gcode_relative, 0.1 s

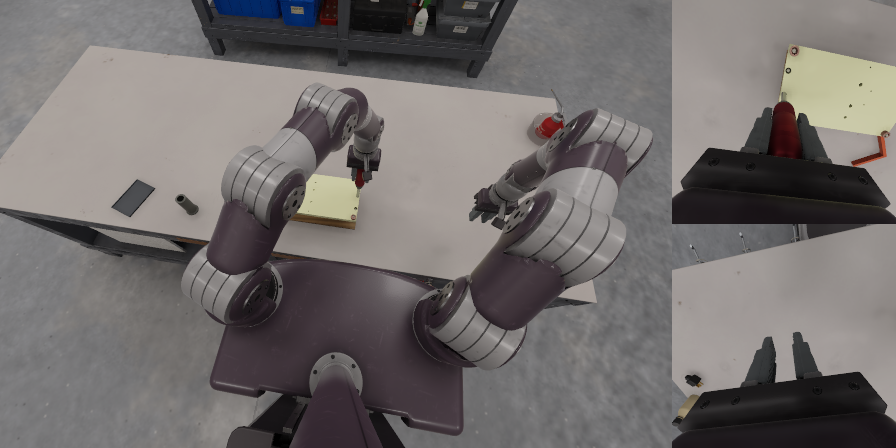R 426 -370 214, -1 1 -100, 0 100 1, 27. L 507 8 222, -2 1 -100, 0 100 1, 34. Base. Camera 0 7 988, 39 6 -92, 16 -99 0

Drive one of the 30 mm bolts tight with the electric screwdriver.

T2 G91 G1 X0.0 Y0.0 Z0.0 A0.0 B0.0 C0.0 S23.7
